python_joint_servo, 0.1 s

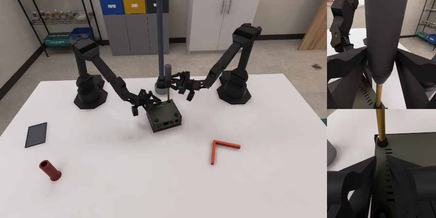R joints 54 16 118 88 46 57, 208 -16 88, -30 81 -51, 94 34 0, 14. L joints 51 3 123 105 61 52, 191 32 224, -34 -94 -11, -94 34 0, 34. Camera 974 6 810, -70 0 -71, 2 100 -2
right.servo_j([0.944, 0.283, 2.056, 1.529, 0.799, 0.987])
right.gripper.move(0.014)
left.servo_j([0.894, 0.057, 2.149, 1.824, 1.069, 0.901])
left.gripper.move(0.034)

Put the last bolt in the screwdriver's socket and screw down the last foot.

left.servo_j([0.892, 0.059, 2.149, 1.828, 1.073, 0.900])
left.gripper.move(0.024)
